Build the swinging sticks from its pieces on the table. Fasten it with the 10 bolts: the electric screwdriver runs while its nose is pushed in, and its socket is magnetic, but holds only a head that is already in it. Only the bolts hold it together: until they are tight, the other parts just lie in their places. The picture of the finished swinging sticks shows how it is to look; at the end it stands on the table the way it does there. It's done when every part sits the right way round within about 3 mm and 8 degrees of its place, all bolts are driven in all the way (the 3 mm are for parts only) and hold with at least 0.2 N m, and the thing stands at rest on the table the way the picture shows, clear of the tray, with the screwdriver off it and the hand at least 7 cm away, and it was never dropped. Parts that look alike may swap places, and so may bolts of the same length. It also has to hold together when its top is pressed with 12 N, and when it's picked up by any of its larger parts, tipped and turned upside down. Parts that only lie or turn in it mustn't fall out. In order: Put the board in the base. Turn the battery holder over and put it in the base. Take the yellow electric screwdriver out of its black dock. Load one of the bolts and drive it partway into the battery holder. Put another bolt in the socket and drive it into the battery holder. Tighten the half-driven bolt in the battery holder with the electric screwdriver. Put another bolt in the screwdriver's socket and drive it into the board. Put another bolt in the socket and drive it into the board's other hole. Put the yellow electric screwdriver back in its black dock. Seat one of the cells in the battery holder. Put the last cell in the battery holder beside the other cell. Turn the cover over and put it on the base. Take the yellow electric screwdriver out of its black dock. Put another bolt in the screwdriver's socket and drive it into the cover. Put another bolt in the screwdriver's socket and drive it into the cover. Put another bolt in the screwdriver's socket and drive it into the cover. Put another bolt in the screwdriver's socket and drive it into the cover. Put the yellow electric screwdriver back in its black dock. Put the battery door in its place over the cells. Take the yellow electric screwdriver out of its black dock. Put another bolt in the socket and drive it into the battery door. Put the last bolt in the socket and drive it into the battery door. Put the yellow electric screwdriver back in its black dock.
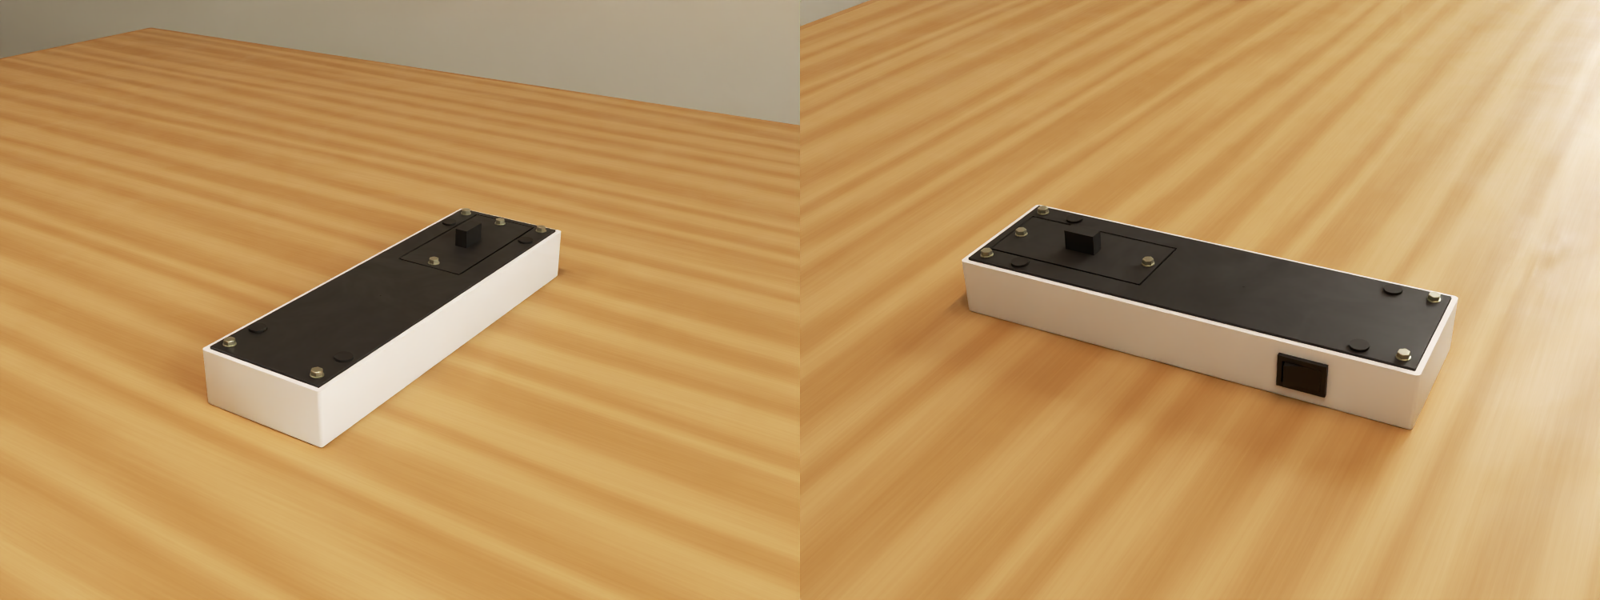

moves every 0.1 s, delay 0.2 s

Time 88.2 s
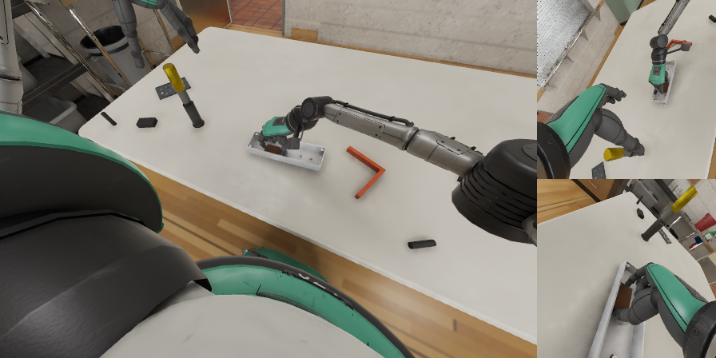C562 R498620338495600503410494542031t515515625i515579625m506544568r490541561l478541555e573552265 L445548346500600500409500458096t515512623i521394624m504394625r487393622l472396602e392554284 E526554

R502502500
R502502500
R501502500
R500502499501500500500
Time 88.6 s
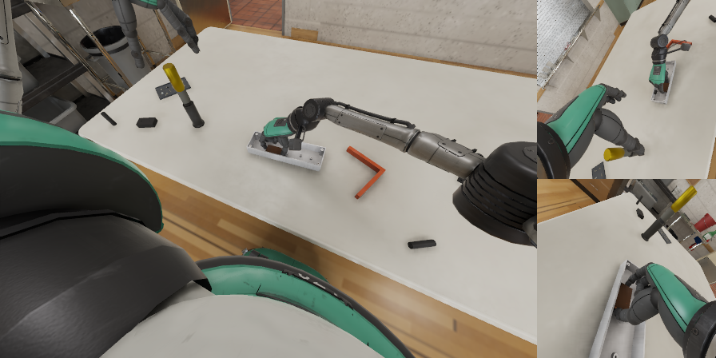C562 R499621338494600503410493542031t515515625i515579625m506544568r490541561l478541555e573553265 L445548346500600500409500458096t515512623i521394624m504394625r487393622l472396602e392554284 E526554

hold
hold
hold
hold
